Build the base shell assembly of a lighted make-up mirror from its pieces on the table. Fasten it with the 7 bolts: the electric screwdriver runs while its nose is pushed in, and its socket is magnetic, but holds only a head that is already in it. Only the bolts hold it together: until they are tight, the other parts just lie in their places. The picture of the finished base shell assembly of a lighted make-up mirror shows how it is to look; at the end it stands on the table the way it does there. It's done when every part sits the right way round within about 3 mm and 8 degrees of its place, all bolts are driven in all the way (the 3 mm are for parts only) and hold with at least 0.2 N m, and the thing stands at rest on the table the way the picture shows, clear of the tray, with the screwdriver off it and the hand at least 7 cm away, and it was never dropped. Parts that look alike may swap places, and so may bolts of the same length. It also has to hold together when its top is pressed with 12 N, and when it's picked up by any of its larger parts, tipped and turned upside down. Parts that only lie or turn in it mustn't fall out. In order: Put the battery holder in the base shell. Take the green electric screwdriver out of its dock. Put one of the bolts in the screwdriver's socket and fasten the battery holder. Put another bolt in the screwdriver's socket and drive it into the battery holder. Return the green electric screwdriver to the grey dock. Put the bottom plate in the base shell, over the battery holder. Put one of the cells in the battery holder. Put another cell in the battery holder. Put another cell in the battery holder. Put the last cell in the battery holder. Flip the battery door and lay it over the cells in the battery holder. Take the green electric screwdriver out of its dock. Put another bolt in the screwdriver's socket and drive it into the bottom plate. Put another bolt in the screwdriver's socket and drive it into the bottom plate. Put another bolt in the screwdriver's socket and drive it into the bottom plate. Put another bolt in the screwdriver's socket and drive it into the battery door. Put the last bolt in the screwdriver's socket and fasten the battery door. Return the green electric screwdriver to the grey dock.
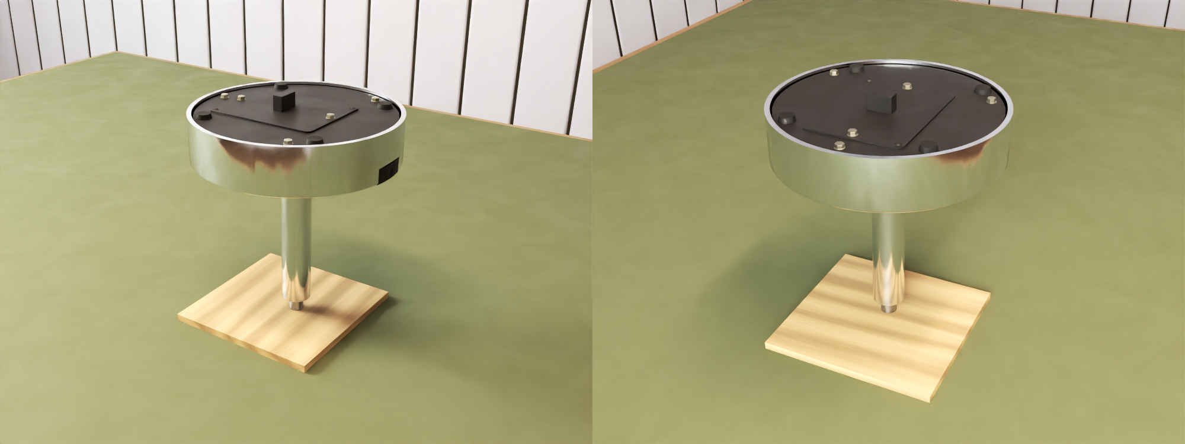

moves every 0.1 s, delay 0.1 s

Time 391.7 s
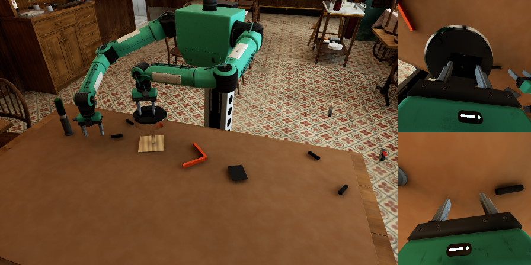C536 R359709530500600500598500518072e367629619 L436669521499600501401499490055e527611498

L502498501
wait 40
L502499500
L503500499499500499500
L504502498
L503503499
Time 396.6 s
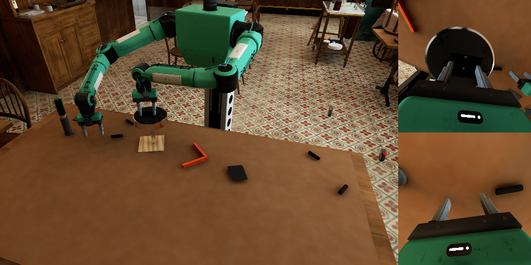C536 R359709530500600500598500518072e367629619 L437670520501600500401501490055e527611498

hold
hold
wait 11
L502504501
L503504501
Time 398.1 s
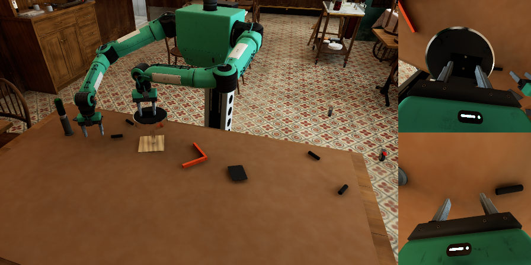C536 R359709530500600500598500518072e367629619 L437670520501600500401501490055e527611498

hold
L502505501
hold
hold
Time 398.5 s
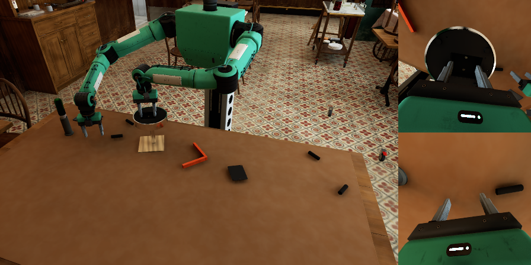C536 R359709530500600500598500518072e367629619 L437671520500600500401500490055e528612498

hold
hold
hold
hold
hold
hold
hold
hold
hold
hold
hold
hold
hold
L501499500
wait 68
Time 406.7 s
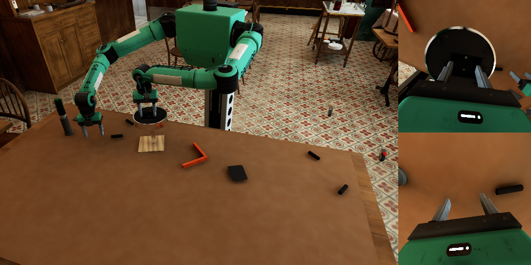C536 R359709530500600500598500518072e367629619 L437671520500600500401500490055e528612498

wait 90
R503498501
R509498501
R517498503
R528496505501499500500
R537495506502499500500
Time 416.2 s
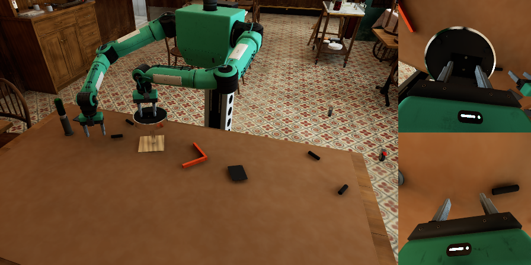C536 R364709531500600500598500518072e367629621 L437671520500600500401500490055e528612498

R543495506502499501500
R543497507
R538500506501499500500
R528504505
